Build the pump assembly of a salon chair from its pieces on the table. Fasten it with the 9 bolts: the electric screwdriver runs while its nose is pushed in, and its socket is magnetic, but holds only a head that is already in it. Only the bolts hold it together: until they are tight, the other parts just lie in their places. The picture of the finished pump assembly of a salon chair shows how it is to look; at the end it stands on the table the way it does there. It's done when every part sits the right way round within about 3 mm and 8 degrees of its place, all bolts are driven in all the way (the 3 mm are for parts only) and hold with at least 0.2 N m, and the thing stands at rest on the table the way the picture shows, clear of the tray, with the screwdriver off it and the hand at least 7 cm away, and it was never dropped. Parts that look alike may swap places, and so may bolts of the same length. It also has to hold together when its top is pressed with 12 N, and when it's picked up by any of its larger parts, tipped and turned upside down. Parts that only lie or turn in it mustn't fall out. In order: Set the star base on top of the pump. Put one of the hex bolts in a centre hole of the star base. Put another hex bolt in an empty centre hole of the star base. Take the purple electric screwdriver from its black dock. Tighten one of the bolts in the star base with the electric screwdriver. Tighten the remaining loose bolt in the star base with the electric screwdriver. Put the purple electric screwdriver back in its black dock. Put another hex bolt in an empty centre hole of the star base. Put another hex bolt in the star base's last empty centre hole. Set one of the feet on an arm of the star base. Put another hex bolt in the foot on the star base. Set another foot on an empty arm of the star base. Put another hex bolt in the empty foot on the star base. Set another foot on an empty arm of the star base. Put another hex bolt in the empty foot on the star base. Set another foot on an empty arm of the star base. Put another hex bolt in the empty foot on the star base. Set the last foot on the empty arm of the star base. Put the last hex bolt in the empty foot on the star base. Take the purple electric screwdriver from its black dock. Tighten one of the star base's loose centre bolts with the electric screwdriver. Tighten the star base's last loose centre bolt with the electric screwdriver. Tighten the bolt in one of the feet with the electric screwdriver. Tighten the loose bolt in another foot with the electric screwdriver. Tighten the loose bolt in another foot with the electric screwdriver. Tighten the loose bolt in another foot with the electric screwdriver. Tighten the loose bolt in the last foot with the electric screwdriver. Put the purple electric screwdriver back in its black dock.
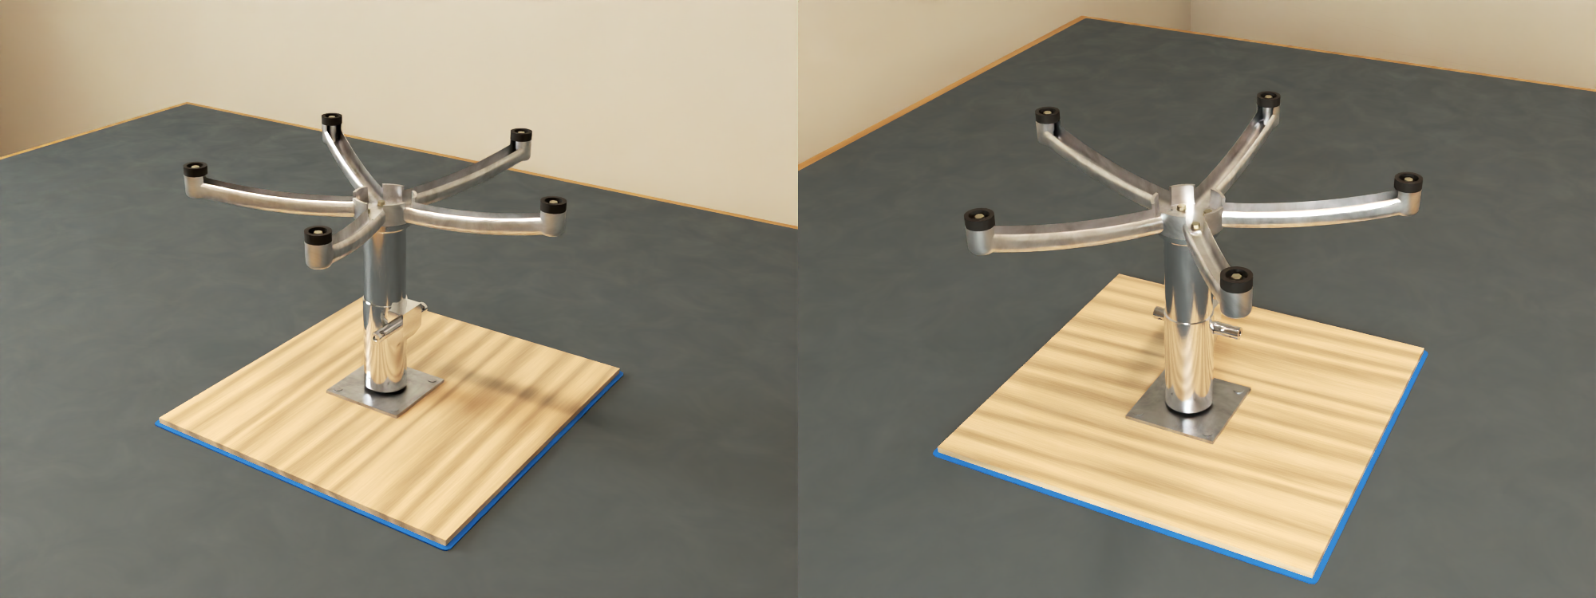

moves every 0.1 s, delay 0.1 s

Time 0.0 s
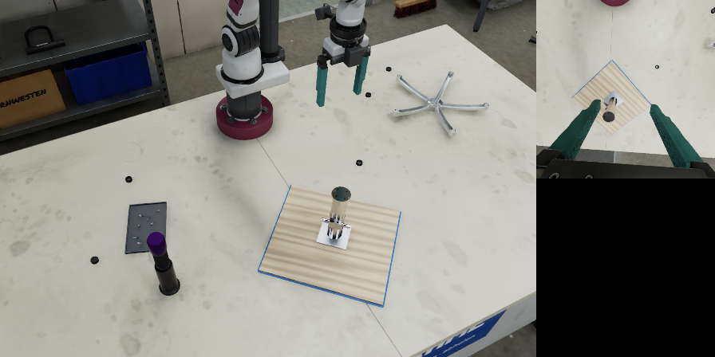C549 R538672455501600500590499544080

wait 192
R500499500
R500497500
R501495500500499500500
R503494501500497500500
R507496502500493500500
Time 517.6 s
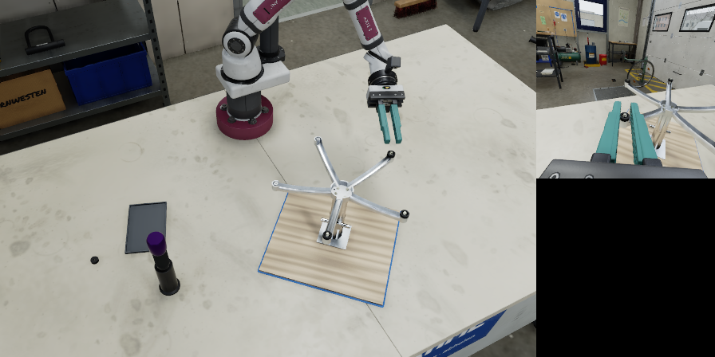C549 R570695446503521402400499496014

R508503529504492503500
R510508537506491504500
R511512543507490506500
R512515546507488506518
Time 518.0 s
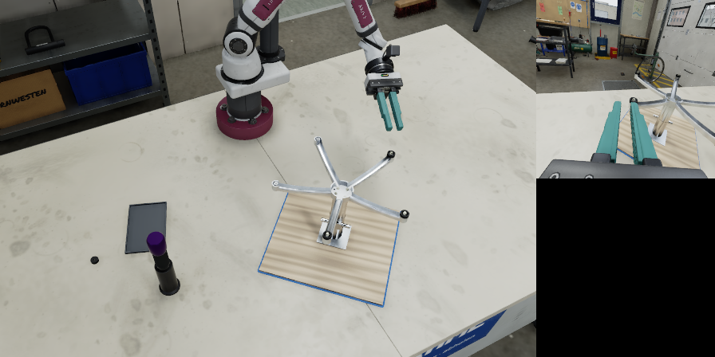C549 R574697460513528405401494485014

R513516547507488506500
R514517548508488506500
R514518548508488506500
R513517548508488506500
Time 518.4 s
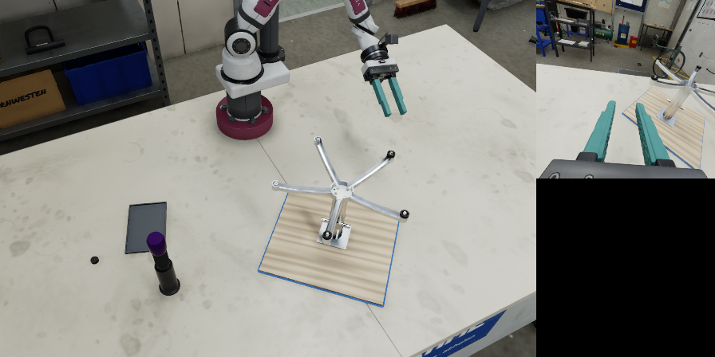C549 R579704480526539412406488467032

R512517548508488506500
R512517549508487506500
R511517550508487506500
R511517550508488506500
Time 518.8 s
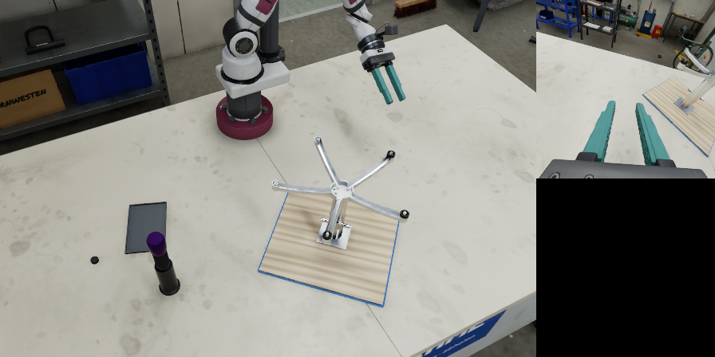C549 R584710501537550422415484450032

R511518549509488506500
R511518548509488507500
R511516549508487506500
R510516550508487506500
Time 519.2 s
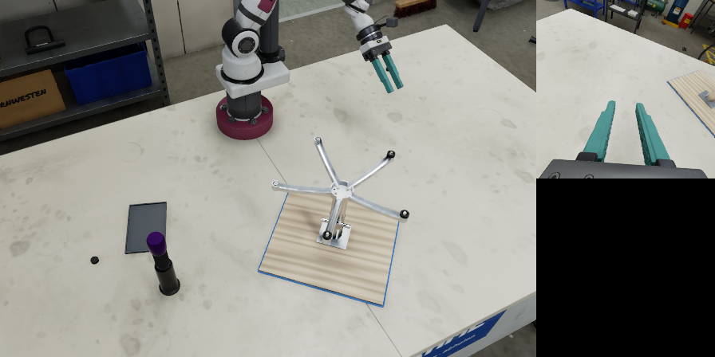C549 R588717521544561435426483434032

R510517551508487506500
R511517551508488506500
R511517549508488506500
R512517548508487506500
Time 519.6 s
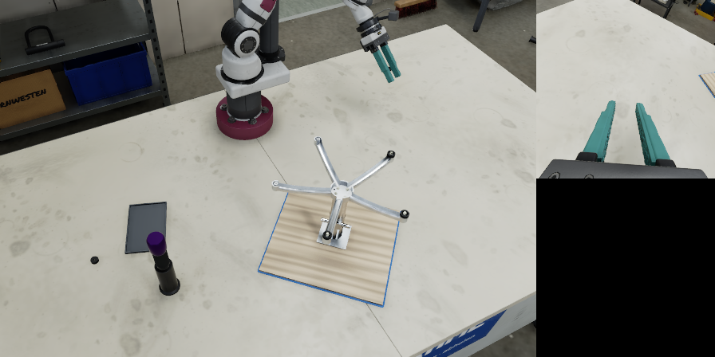C549 R592724543549571449440485421032

R512517549508487506500
R511517550509487506500
R510517550509487506500
R510517549508487506500
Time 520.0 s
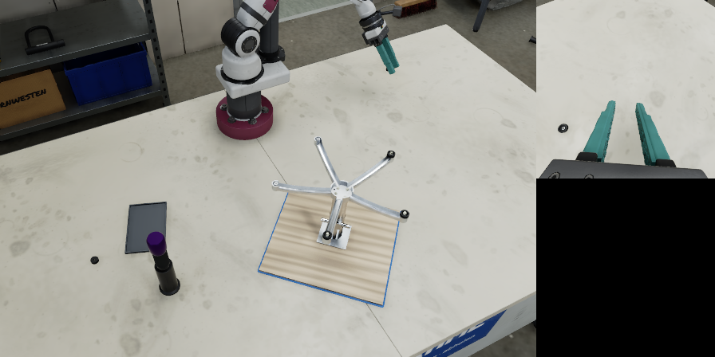C549 R597731563550580466457489411032

R510518549508487505500
R509518545508488505500
R508519540507490505500
R506519532506492504500
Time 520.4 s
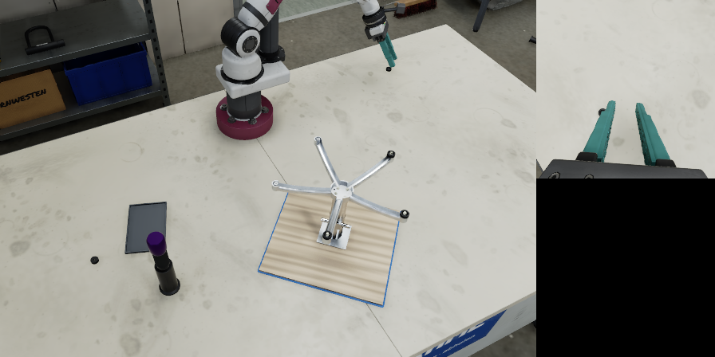C549 R601739582547586483473496404032

R504518522504494502500
R502515513503496501500
R501510506
R500506502
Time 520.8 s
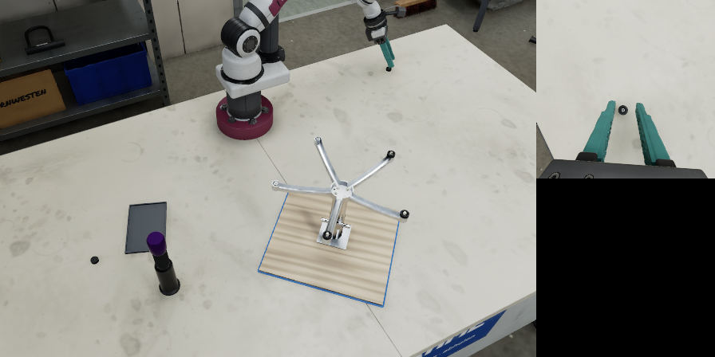C549 R602746591545589490480499402032

R500503501
hold
hold
hold
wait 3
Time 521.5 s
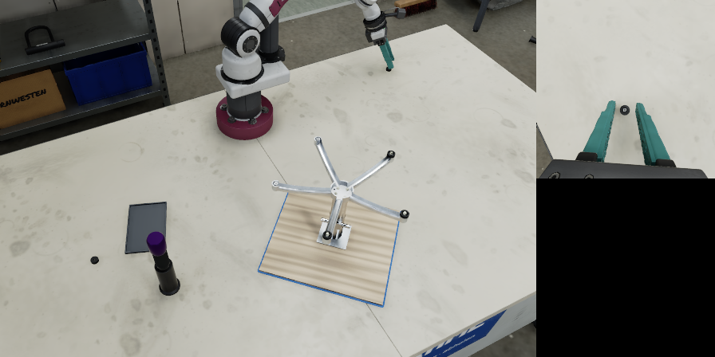C549 R602747591546589491480500402032

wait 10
R500501500
R500503500
R500506500
R500507500
R500508501
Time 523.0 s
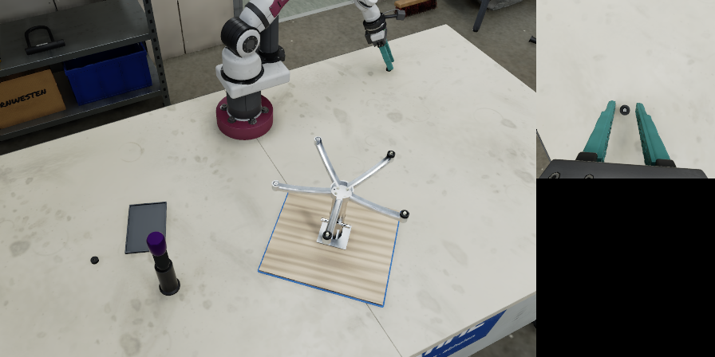C549 R602749591545589491480500402032

R500508501
R500506501
R501503500
hold
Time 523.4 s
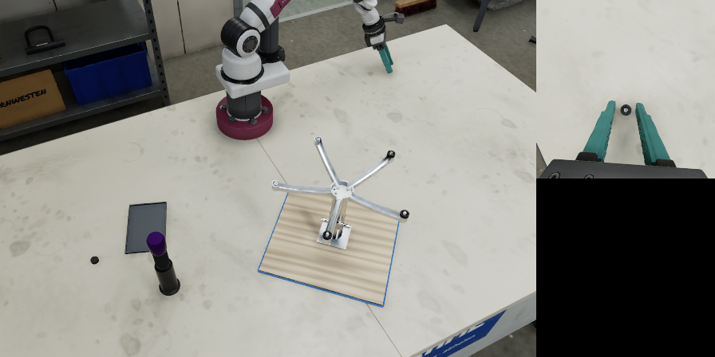C549 R602752591546589491480500402032

hold
hold
R500500500500500500468
hold
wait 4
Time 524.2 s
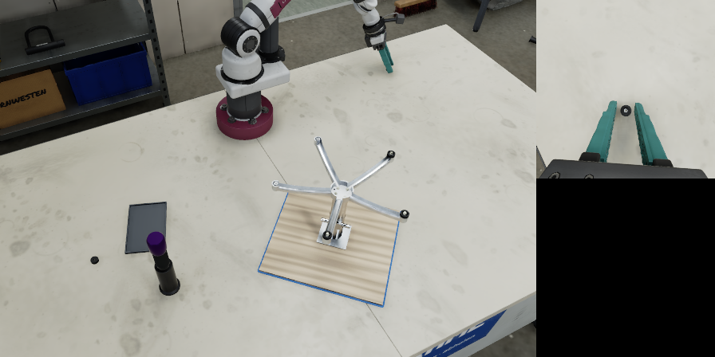C549 R602752591546589491480500402021

hold
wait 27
R500498500
R500496500
R500493497
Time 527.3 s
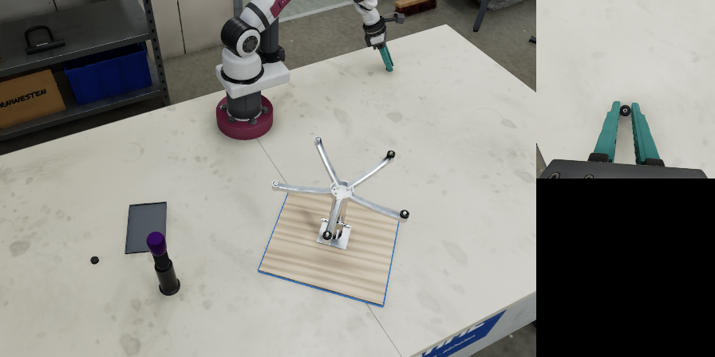C549 R602751591546589491480500402017

R501490494500501500500
R504487487499503500500
R507485478499505500500
R509484468500507500500
